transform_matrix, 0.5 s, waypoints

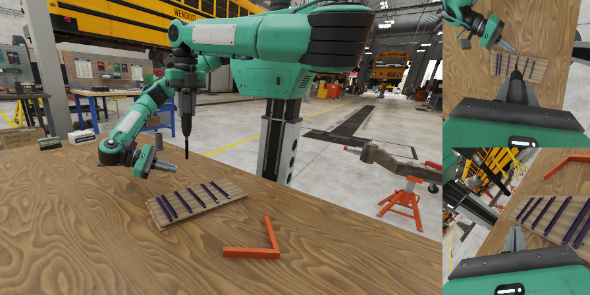R 497 -120 848, -70 64 -31, 70 53 -48, 2. L 483 -62 1053, 1 0 -100, -96 29 -1, 30. Base. Camera 887 406 1155, -74 -59 -33, -64 77 4
right matrix: 0.139 0.696 -0.704 0.497 0.555 0.534 0.638 -0.120 0.820 -0.479 -0.312 0.848; gripper: 0.002
left matrix: -0.286 -0.958 0.006 0.483 -0.958 0.286 0.001 -0.062 -0.003 -0.006 -1.000 1.053; gripper: 0.030
base: 0.000 0.000 0.000

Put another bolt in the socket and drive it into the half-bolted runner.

right matrix: -0.119 0.678 -0.726 0.491 0.119 0.735 0.667 -0.071 0.986 -0.008 -0.168 0.853; gripper: 0.000
left matrix: -0.286 -0.958 0.006 0.484 -0.958 0.286 0.000 -0.062 -0.002 -0.006 -1.000 1.054; gripper: 0.020
